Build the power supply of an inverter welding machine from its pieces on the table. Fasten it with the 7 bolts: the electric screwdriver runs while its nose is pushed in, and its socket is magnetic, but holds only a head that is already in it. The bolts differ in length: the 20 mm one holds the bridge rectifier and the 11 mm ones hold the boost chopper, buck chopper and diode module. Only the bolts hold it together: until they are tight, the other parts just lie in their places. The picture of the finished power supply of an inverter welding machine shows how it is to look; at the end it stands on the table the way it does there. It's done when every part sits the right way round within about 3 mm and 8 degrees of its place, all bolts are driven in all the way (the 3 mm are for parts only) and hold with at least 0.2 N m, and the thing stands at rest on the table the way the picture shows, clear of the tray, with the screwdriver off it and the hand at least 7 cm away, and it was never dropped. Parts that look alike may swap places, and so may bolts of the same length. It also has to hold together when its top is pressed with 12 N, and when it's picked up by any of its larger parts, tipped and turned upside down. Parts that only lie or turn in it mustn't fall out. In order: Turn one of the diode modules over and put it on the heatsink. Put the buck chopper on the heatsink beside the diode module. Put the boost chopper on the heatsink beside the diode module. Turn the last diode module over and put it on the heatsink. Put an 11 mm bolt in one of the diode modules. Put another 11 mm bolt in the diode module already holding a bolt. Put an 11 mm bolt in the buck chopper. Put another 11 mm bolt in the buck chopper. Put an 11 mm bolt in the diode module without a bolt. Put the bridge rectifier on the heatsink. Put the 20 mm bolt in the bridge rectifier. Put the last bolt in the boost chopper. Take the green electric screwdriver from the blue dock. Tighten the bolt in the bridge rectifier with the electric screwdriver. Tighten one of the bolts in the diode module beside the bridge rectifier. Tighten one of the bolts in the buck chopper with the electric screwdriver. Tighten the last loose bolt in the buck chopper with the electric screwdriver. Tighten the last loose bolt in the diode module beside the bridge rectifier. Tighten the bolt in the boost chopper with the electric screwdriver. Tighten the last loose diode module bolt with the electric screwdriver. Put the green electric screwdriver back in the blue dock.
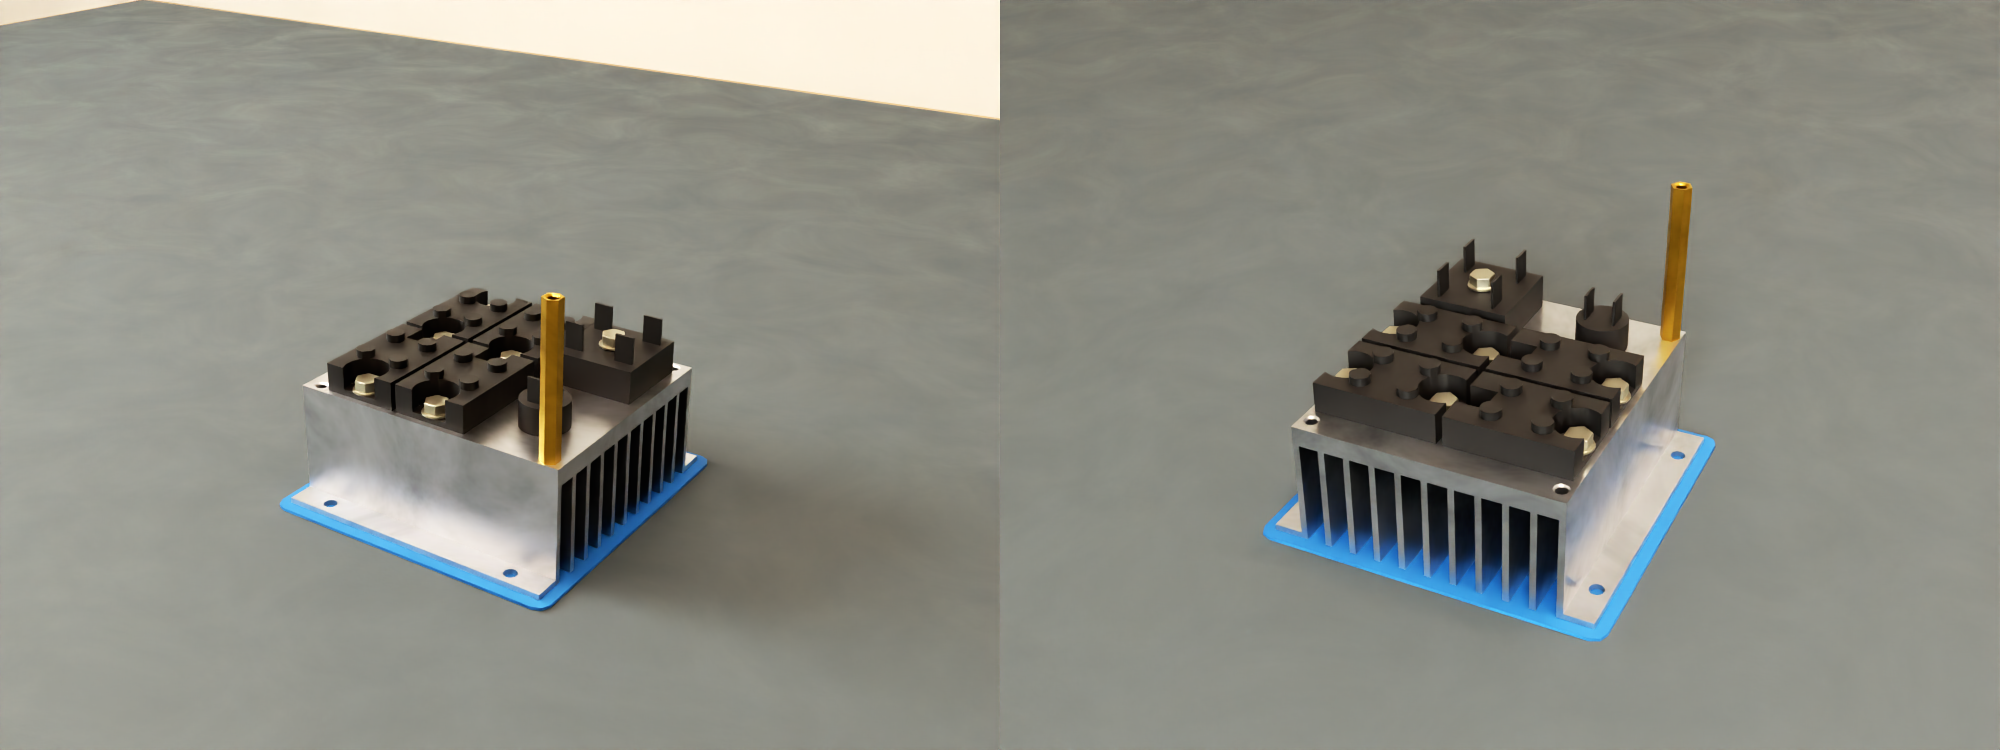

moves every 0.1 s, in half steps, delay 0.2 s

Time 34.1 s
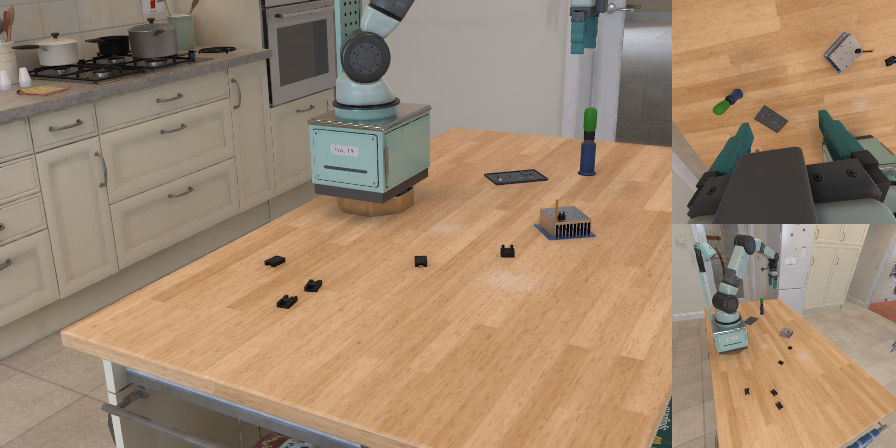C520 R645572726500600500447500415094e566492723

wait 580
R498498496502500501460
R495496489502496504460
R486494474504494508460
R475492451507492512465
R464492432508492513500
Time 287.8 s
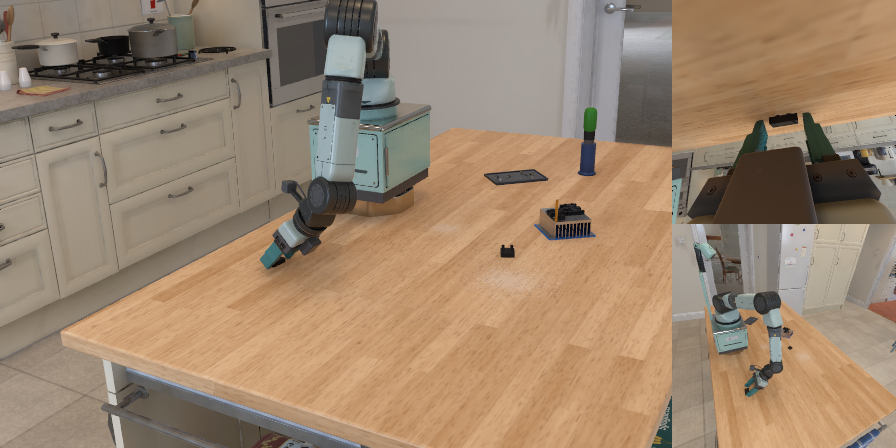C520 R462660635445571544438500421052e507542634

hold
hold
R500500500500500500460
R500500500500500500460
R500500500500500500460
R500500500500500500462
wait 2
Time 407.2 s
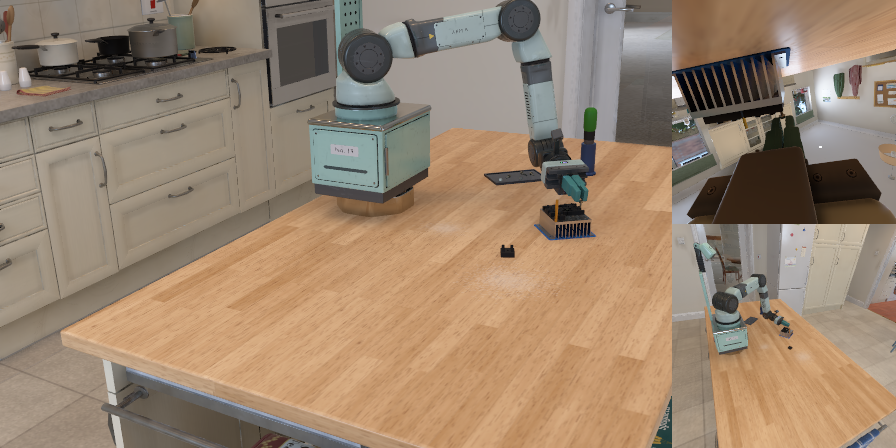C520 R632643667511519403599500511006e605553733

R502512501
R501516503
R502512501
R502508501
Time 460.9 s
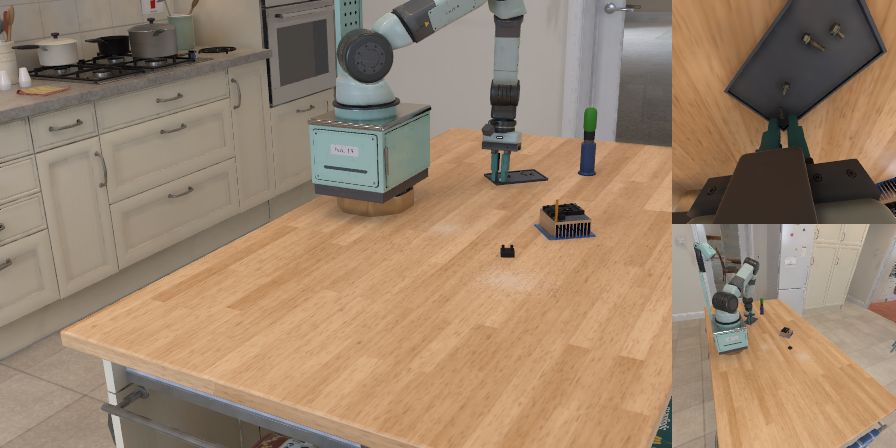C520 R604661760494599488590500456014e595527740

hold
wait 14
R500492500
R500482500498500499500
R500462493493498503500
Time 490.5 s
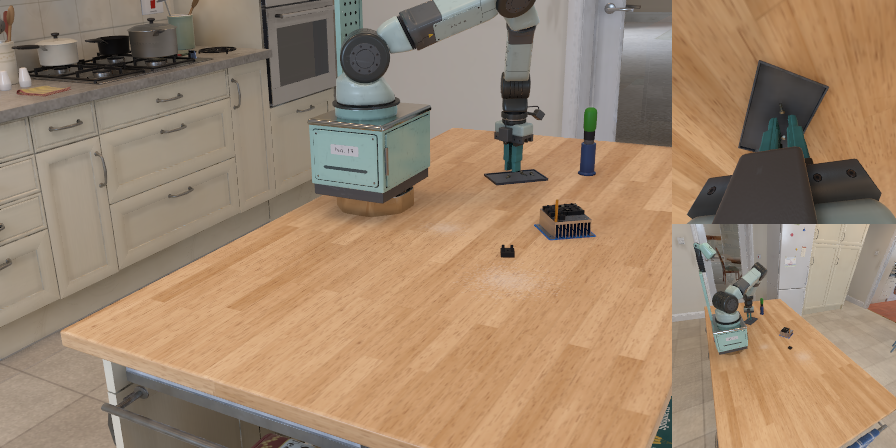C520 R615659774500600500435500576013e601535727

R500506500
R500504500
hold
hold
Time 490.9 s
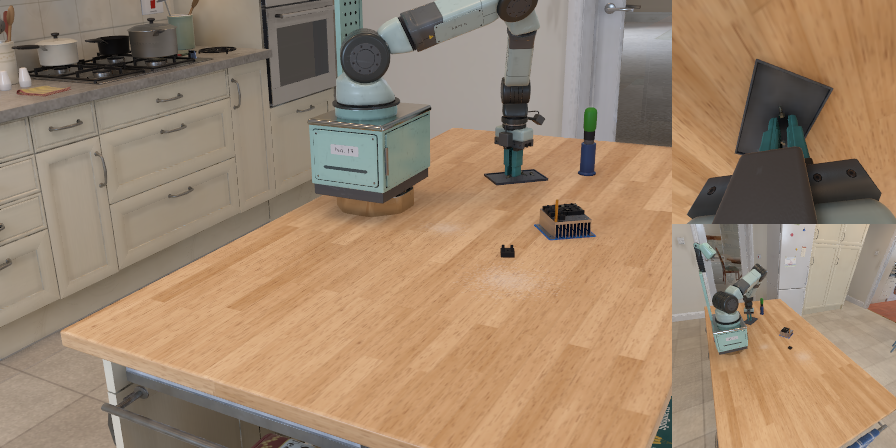C520 R616661774500600500435500576013e601537727

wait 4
R498500499
R499500497
R499500497
hold
hold
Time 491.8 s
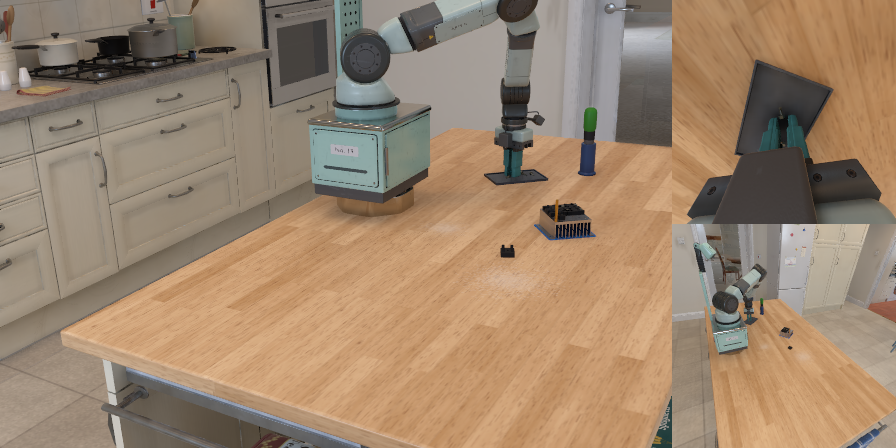C520 R616662774500600500435500576013e601538727

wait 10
R502500501
hold
R502500501
hold
hold
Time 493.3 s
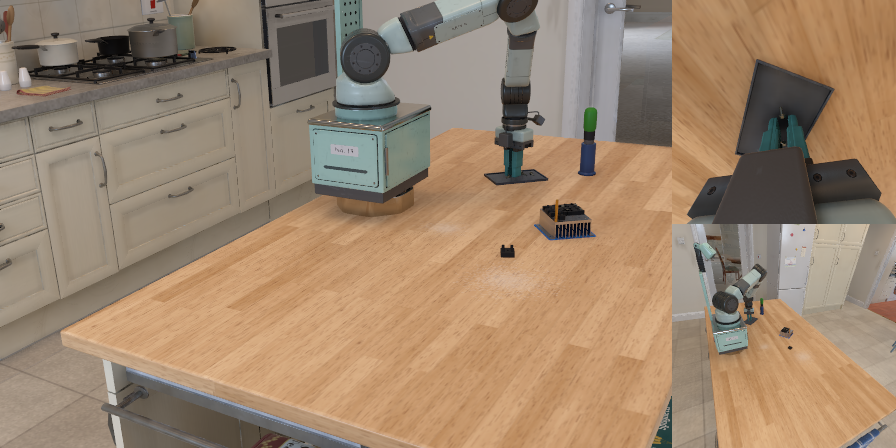C520 R616662774500600500435500576013e601538727

hold
hold
hold
R500500500500500500486
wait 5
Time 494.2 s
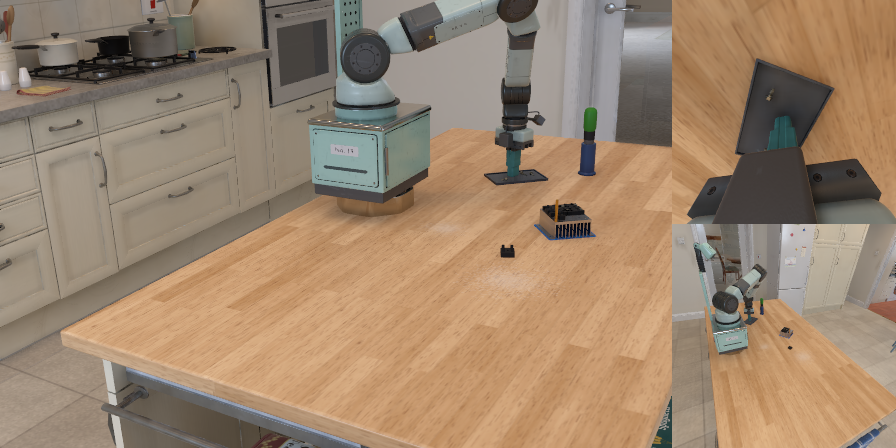C520 R616662774500600500435500576000e601538727

hold
hold
hold
hold
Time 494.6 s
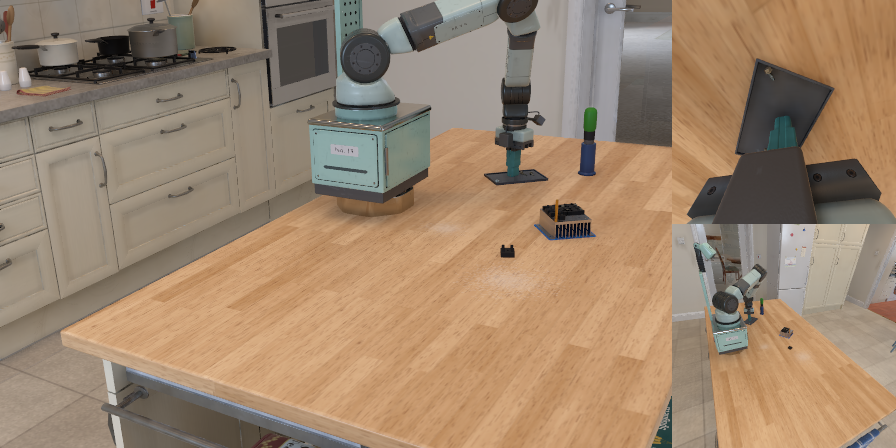C520 R616662774500600500435500576000e601538727

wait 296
R500498500
R500490500
R495480497
R486468488
R474462475500498500500
R459466460500496500500
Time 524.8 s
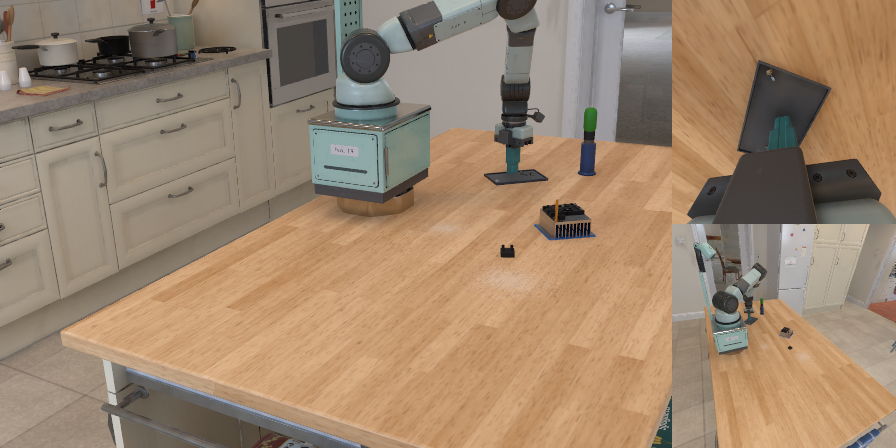C520 R614658773500600500435500576000e600534726

R449476453500496500500
R451490452500496500500
R456500455499496502500
R466508465
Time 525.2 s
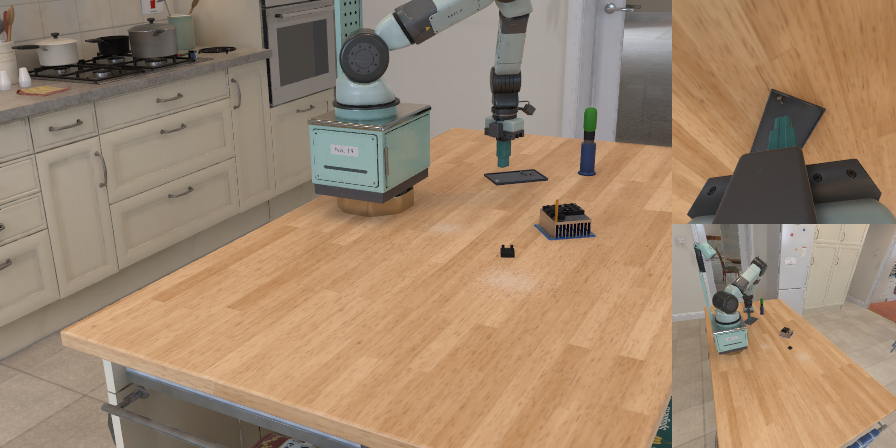C520 R605653764501600500433500574000e595524723

R475514473500498500500
R484514484500498500500
R490510493
R498506496
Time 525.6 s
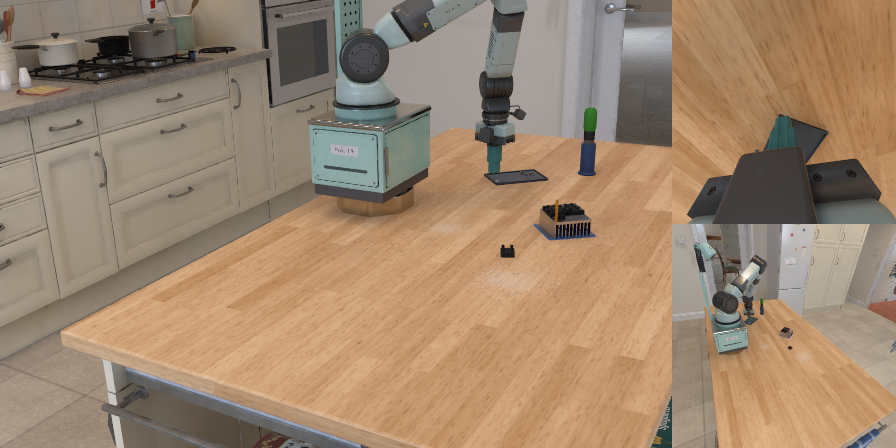C520 R599655759500600500432500573000e595523723

hold
R500500500
hold
hold
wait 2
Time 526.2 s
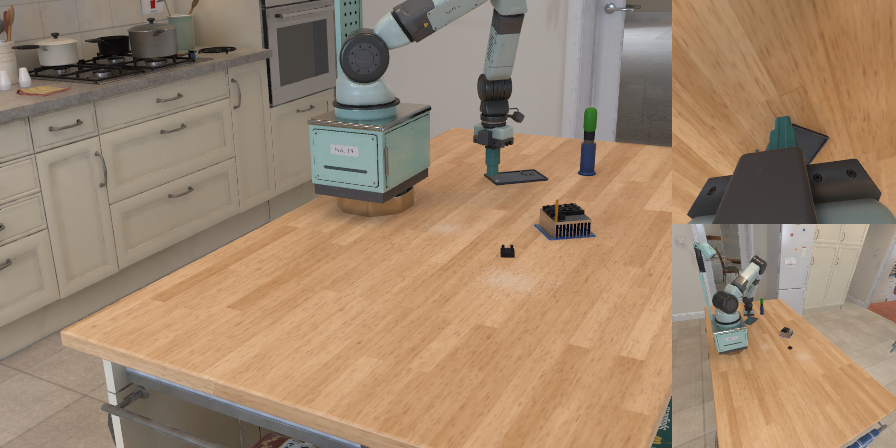C520 R599656758500600500432500573000e595523723

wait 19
R500502500
R498508499
R498514499
R498520499
R498522499
R498518499
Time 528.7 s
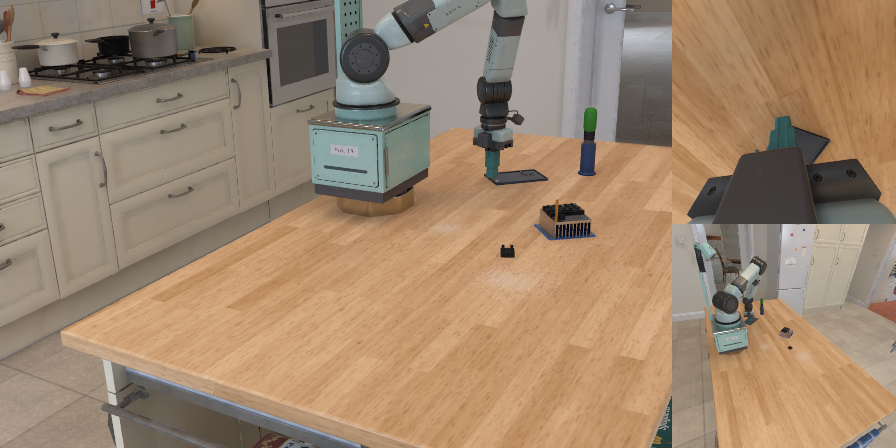C520 R598658758500600500432500573000e596525724

R500510500
R500506500
R502504501
R503502502
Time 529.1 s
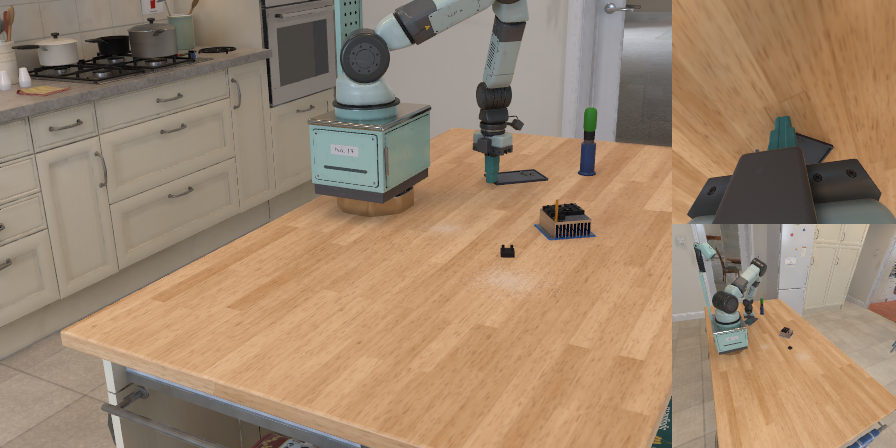C520 R598661758500600500432500573000e597528725

R505500506
R507500507
R510500510
R510500510
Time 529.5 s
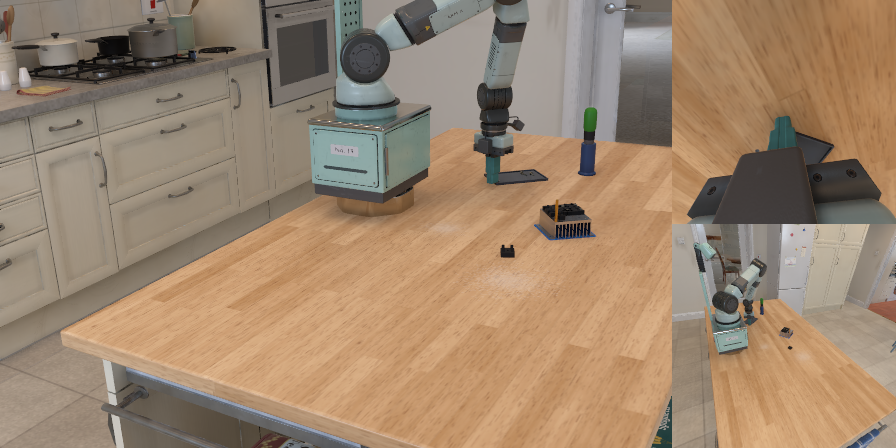C520 R599661759500600500432500573000e597528725

R509500511
R509502511
R511502512
R512500511
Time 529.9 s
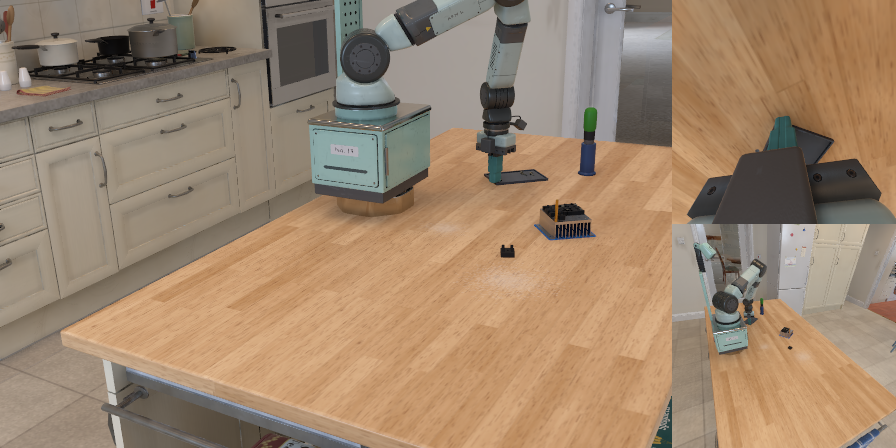C520 R601661761500600500432500573000e598529726

R512500511
R512500511
R511500512
R509500508
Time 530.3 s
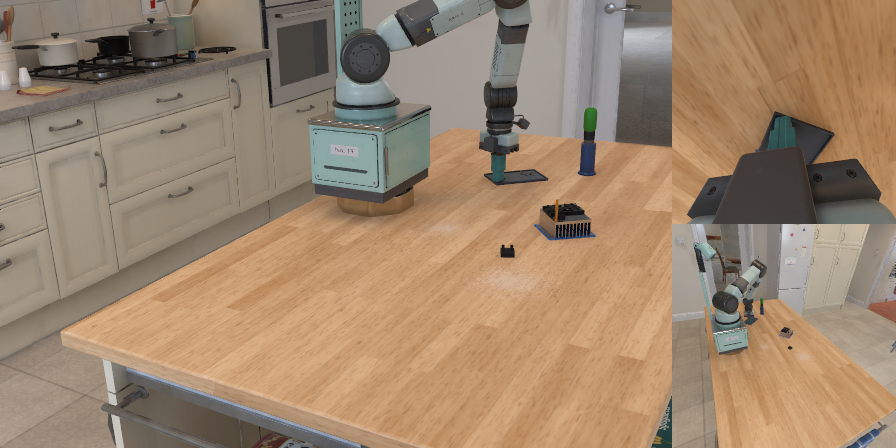C520 R604661763500600500432500573000e598530726

R510500507
R507500505
R502498504
R498492499
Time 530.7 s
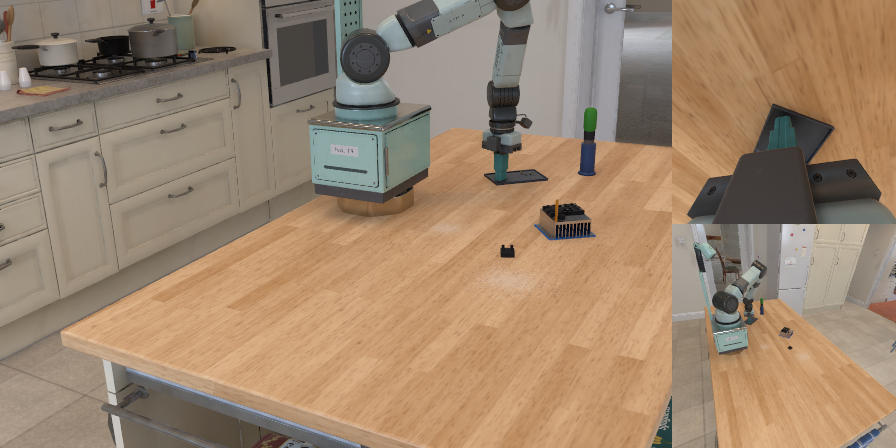C520 R606661765500600500432500573000e599531726

R495482494
R491472492
R491468492
R493474493
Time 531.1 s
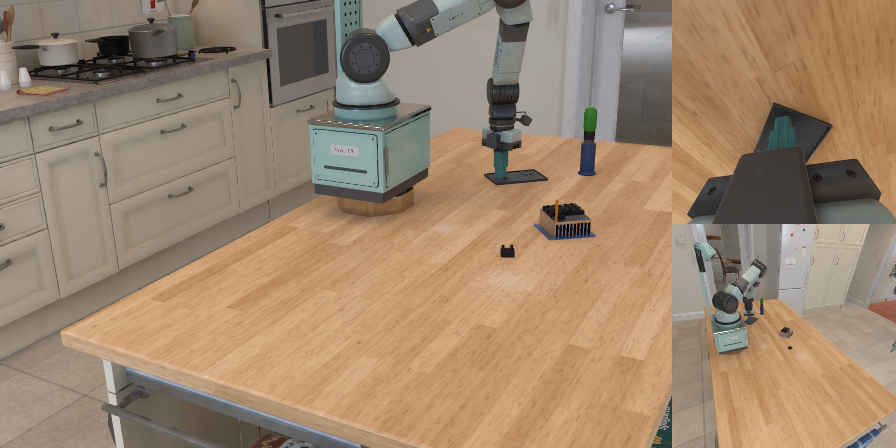C520 R605658764500600500432500573000e597528725

R495484494
hold
hold
hold
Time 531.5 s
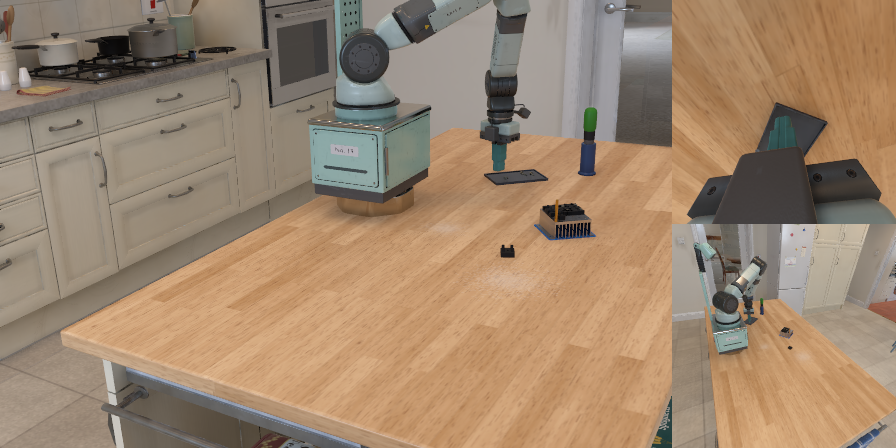C520 R604654763500600500432500573000e596524723

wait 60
R500498500500500500514
R500492500500502500500
R500486500500508500500
R500484500500520500500
R500488500500530500500
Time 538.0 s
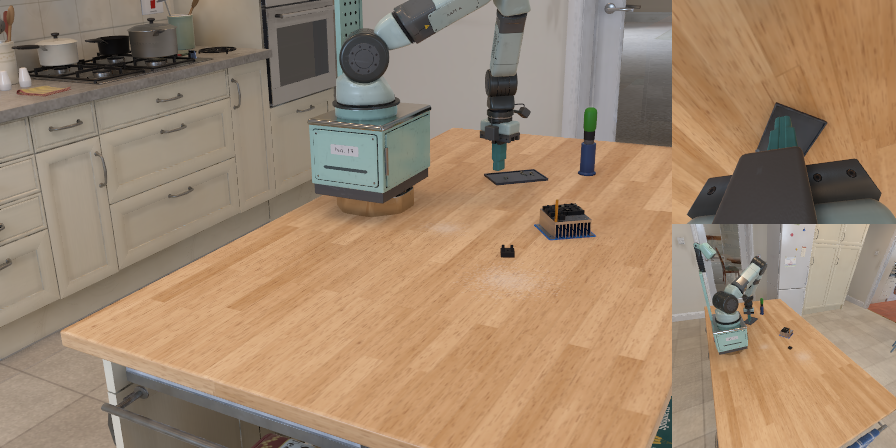C520 R604653763500600500433500574008e595523722

R502490501500534500500
R501494503500536500500
R501494503500538500500
R502496501500538500500
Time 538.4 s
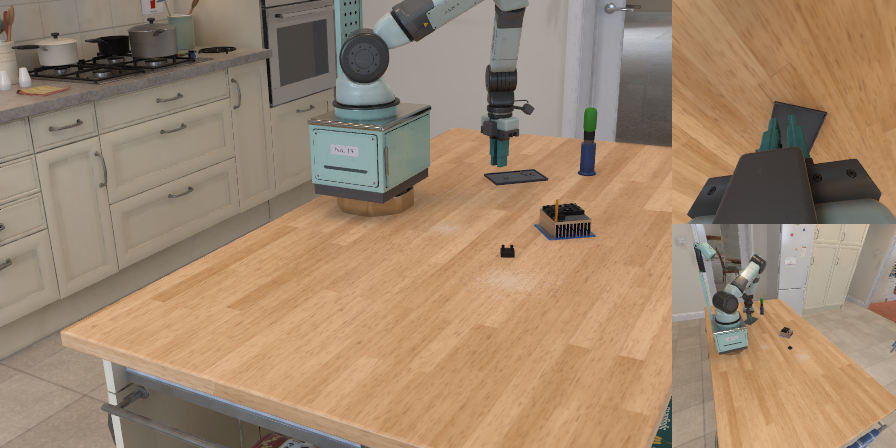C520 R604650763500600500450500587014e594521724

R502496501500538500500
R502496501500536500500
R501496503500538500500
R502496501500538500500
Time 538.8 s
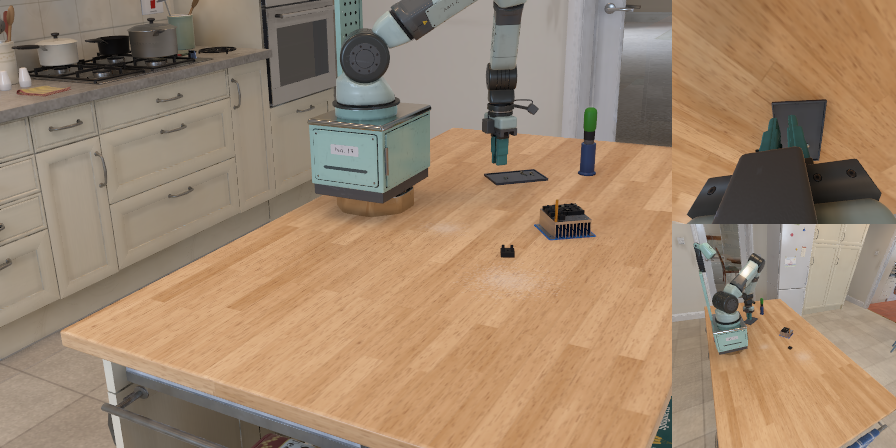C520 R604650763500600500477500597014e592519726

R502498501500538500500
R502498501500536500500
R502498501500538500500
R502498501500536500500
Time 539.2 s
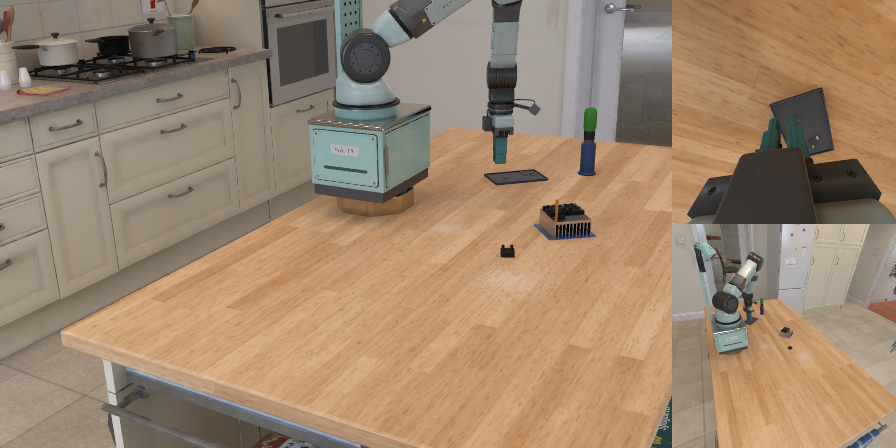C520 R604649764500600500501500600014e591518728

R501500503500538500500
R501500503500538500500
R501498503500538500500
R501498503500536500500
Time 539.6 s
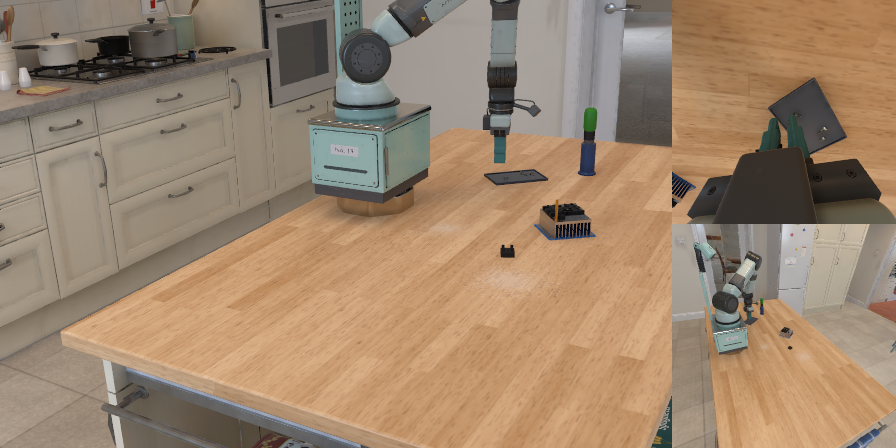C520 R605649764500600500528500596014e590517731

R502500501500536500500
R502500501500536500500
R502500501499538502500
R501500503499536502500
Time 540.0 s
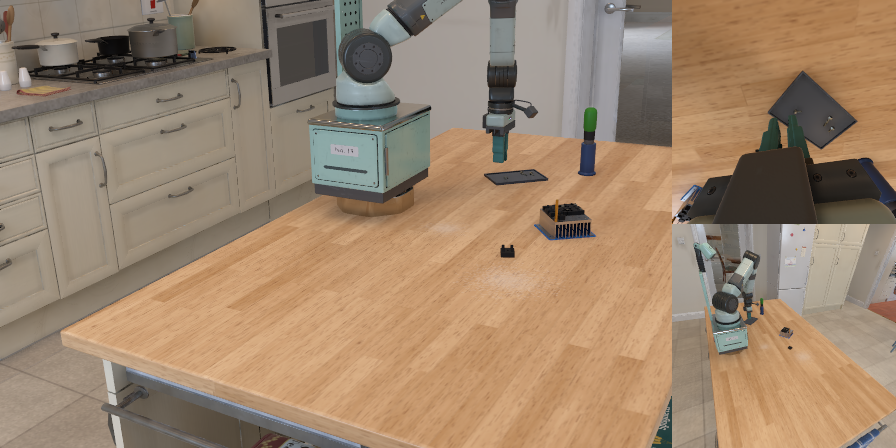C520 R605649765500600500556500583014e589515734

R501502503500536500500
R502500501500536500500
R502500501500538500500
R502500501500538500500
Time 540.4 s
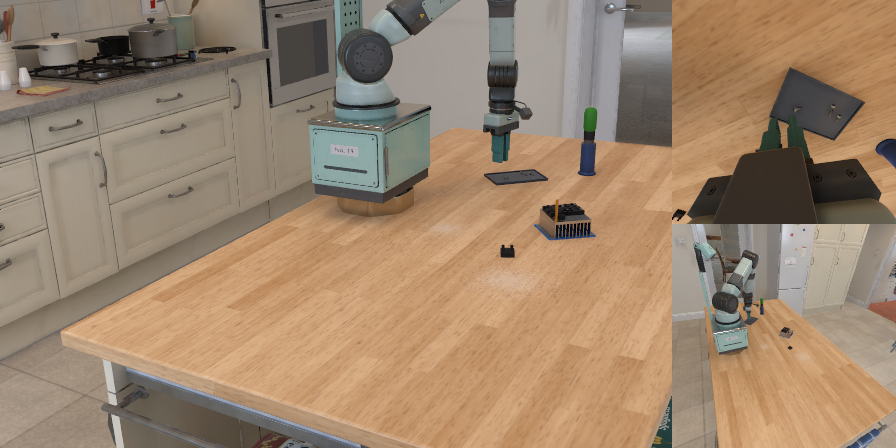C520 R605649765500600500577500564014e588515737

R501502503500536500500
R502502501500536500500
R503502502500538500500
R503502502500538500500
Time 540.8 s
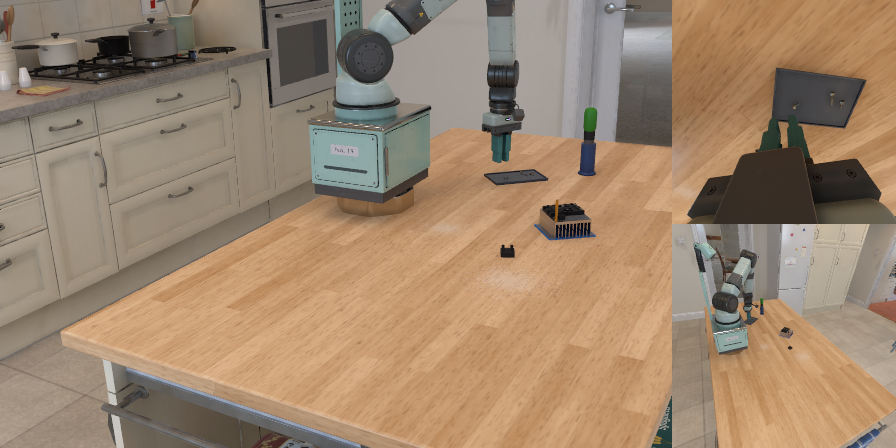C520 R605649765500600500590500543014e588515739

R501502503500538500500
R501502503500536500500
R502502501500536500500
R501504503500536500500
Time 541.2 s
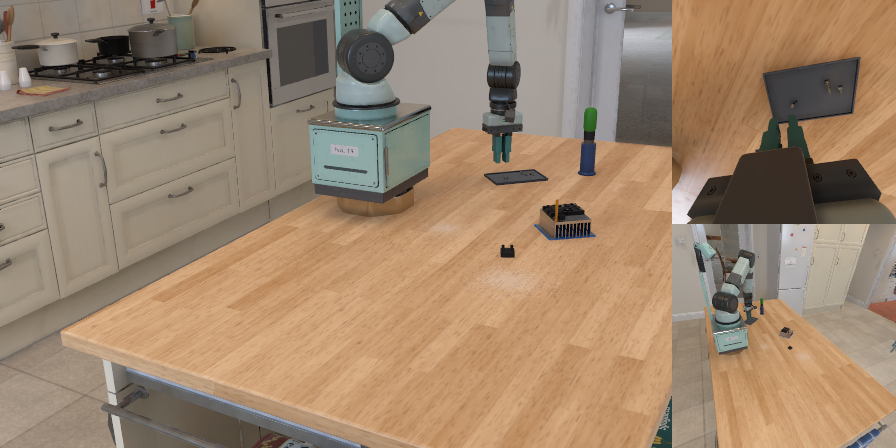C520 R606649766500600500599500513014e586515743

R501504503500538500500
R502504501500536500500
R501504503500536500500
R502506501500538500500
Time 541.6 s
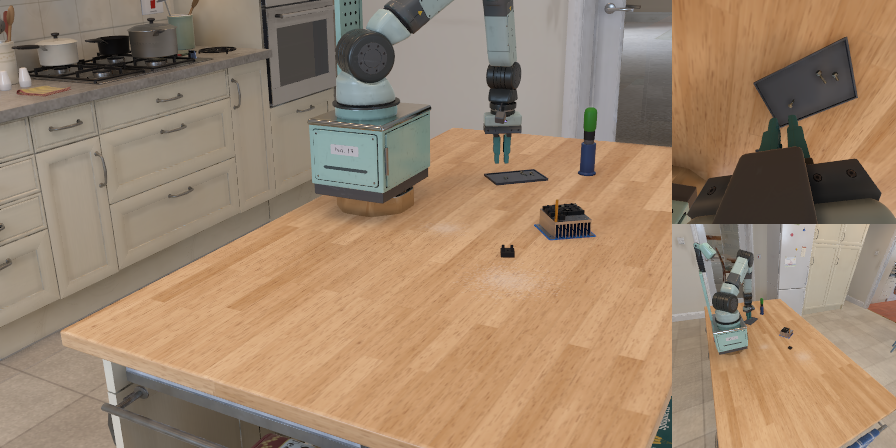C520 R606650766500600500599500489014e586515745

R502506501500538500500
R501508503500536500500
R501508503500536500500
R502508501500538500500
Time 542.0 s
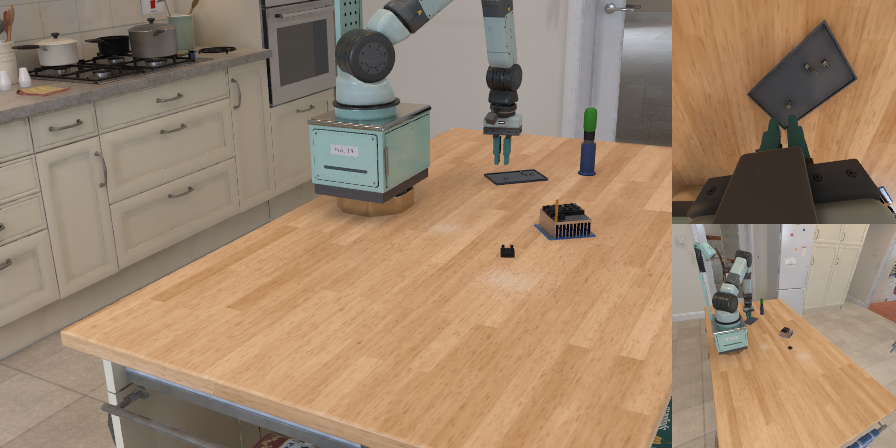C520 R606651767500600500591500459014e585516748

R502510501500538500500
R502510501500534500500
R500508500500528500500
R500506500500520500500
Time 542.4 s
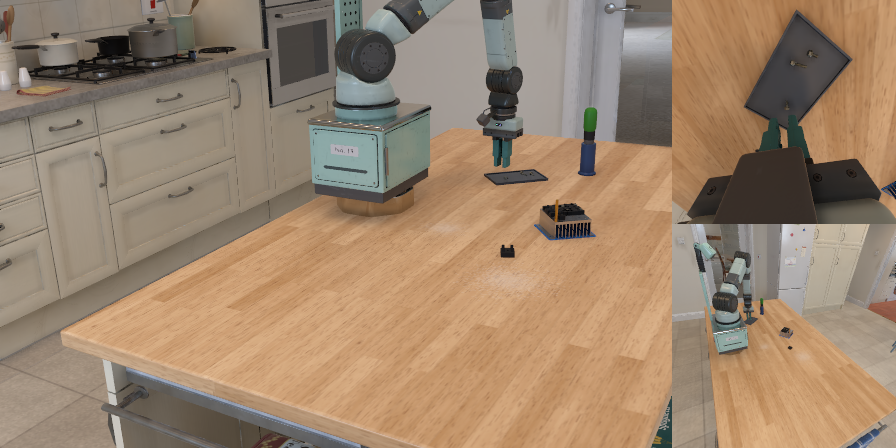C520 R606653767500600500577500436014e585517751

R500504500500510500500
R500502500
hold
hold
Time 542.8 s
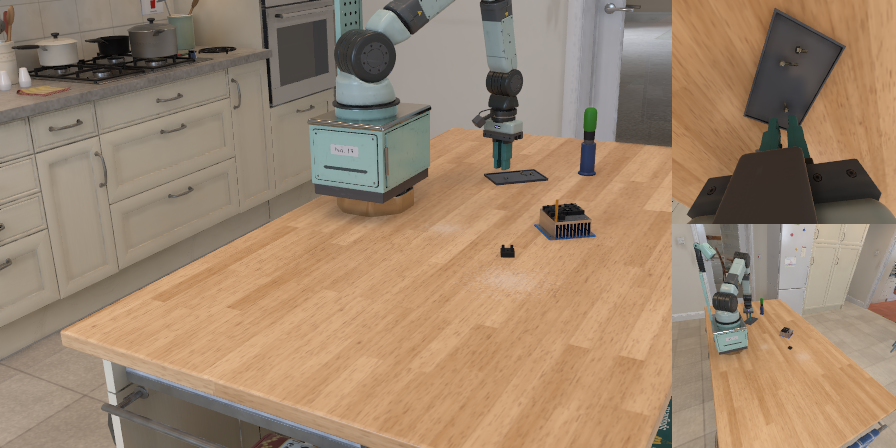C520 R607654767500600500568500427014e586518752

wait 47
R498504499
R499510497
R500518493
R500524490
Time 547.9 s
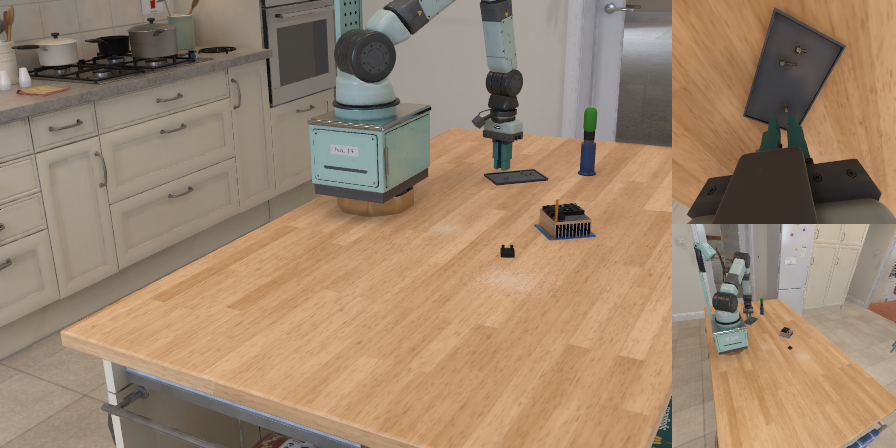C520 R606655767500600500568500427014e586519752

R498524492
R499522494
R501516498
R500512500
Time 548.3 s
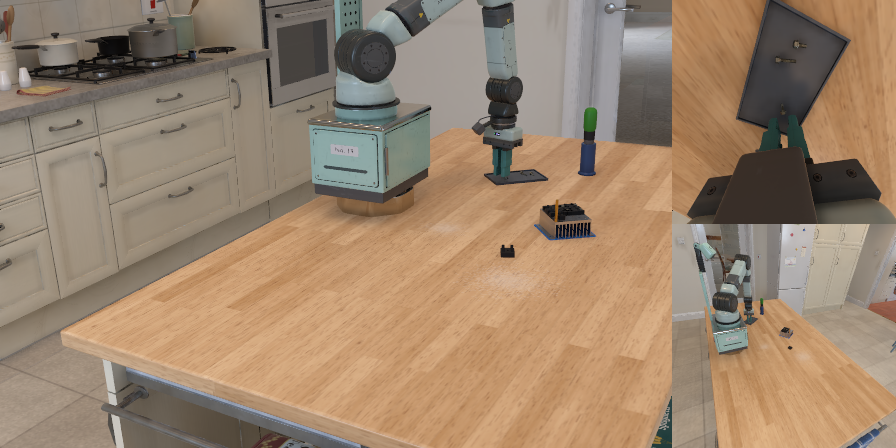C520 R606660765500600500568500427014e588523753

hold
R500504500
hold
hold
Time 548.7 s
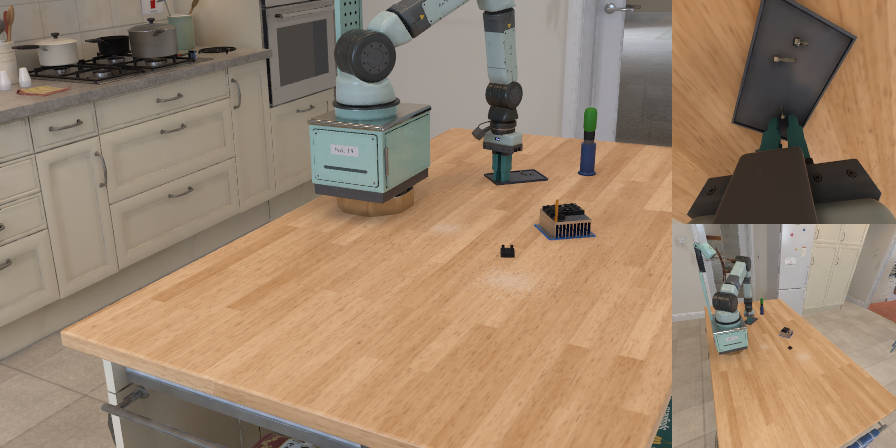C520 R606662765500600500568500427014e589524754

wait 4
R501500503
hold
hold
hold
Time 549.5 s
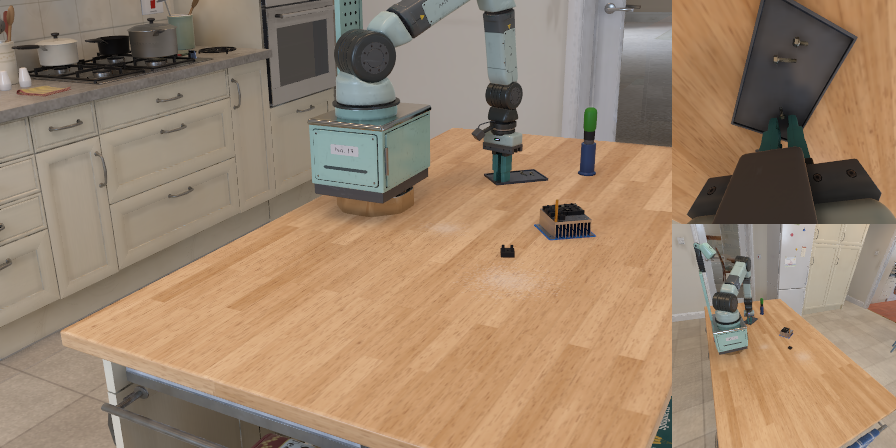C520 R606662765500600500568500427014e589524754

hold
hold
hold
R500498500500500500486
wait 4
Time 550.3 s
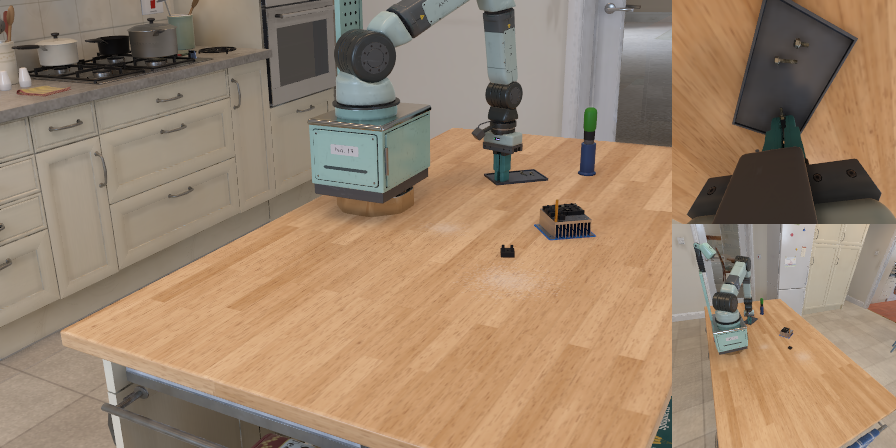C520 R606662765500600500568500427007e589524754

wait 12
R500494500
R501484498499498502500
R505464493494494505500
R506444485489490509500
R510434471485486514500
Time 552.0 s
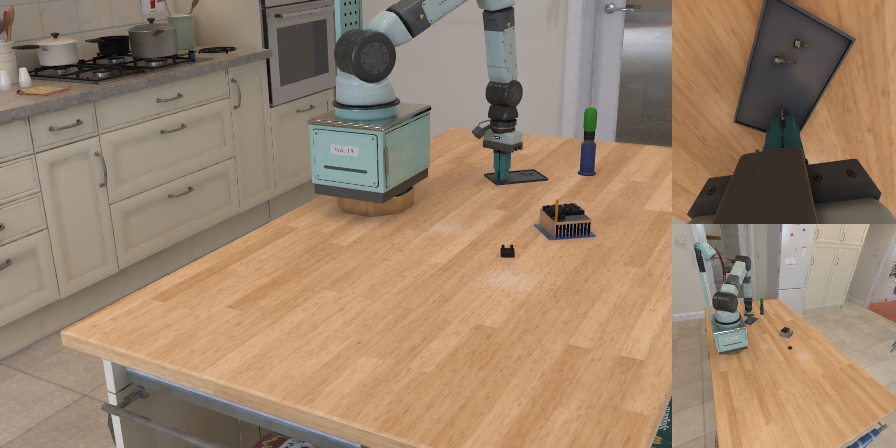C520 R606660765499600499569500428006e588521752

R513436453480482518500
R517444439476480520500
R520454431475478519500
R521462423473478518500
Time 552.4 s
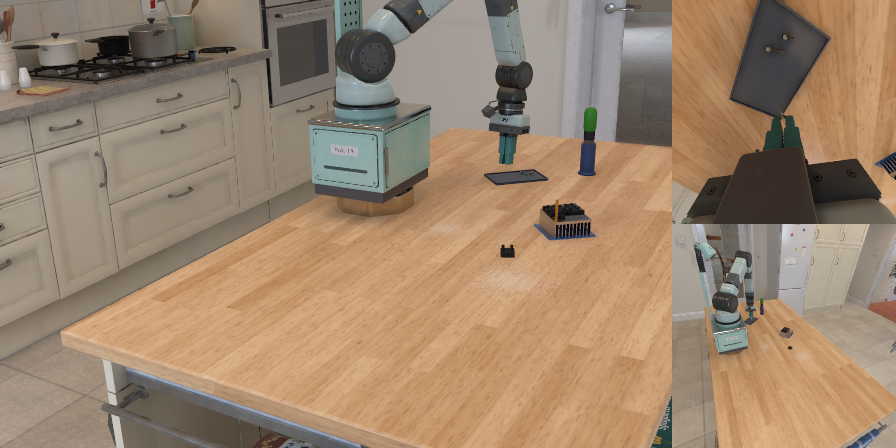C520 R609646757489599487577500436006e585514746

R519470419472478517500
R518476413472478517500
R515480411471478514500
R513484410470478511500
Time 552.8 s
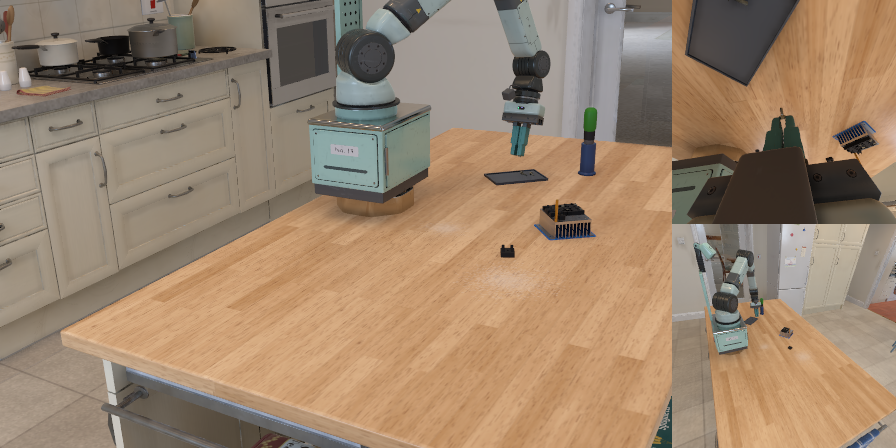C520 R612639743481593469585500448006e586514744

R514488413470478511500
R512490411470478511500
R510492407469478510500
R504496406470478509500
